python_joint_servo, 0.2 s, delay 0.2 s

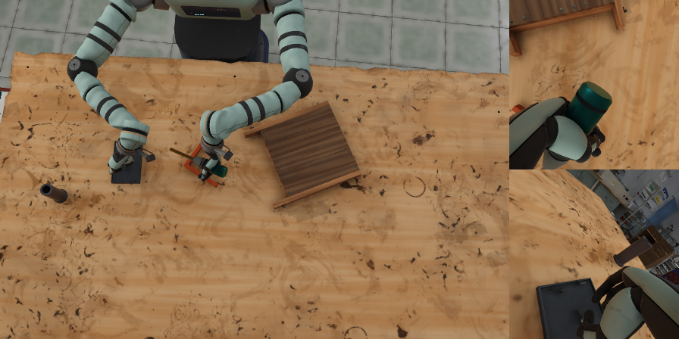R joints 87 54 -54 87 92 -132 146, 677 -266 26, 0 0 -100, 57 -82 -1, 6, tips 15 26 90, 15 53 91, 6 37 62. L joints 108 38 -59 74 -138 96 -6, 730 12 150, 78 -48 -41, 29 -31 91, 0, tips 11 -43 99, 16 -41 102, 4 -30 97. Torso joints 82. Base. Camera 1034 174 1466, -25 -1 -97, -5 100 1
right.servo_j([1.525, 0.949, -0.945, 1.520, 1.600, -2.303, 2.544])
right.gripper.move(0.006)
right.move_thumb(0.015, 0.026, 0.090)
right.move_index(0.015, 0.053, 0.091)
right.move_middle(0.006, 0.037, 0.062)
left.servo_j([1.893, 0.663, -1.036, 1.293, -2.403, 1.671, -0.105])
left.gripper.move(0.000)
left.move_thumb(0.011, -0.043, 0.099)
left.move_index(0.016, -0.041, 0.102)
left.move_middle(0.004, -0.030, 0.097)
torso.move(0.082)
base.move(0.000, 0.000, 0.000)

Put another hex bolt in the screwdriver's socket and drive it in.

right.servo_j([1.449, 1.021, -0.852, 1.632, 1.451, -2.075, 2.141])
right.move_thumb(0.015, 0.025, 0.090)
left.servo_j([1.895, 0.663, -1.037, 1.291, -2.401, 1.675, -0.108])
left.move_thumb(0.020, -0.063, 0.086)
left.move_index(0.017, -0.031, 0.097)
left.move_middle(0.004, -0.030, 0.098)
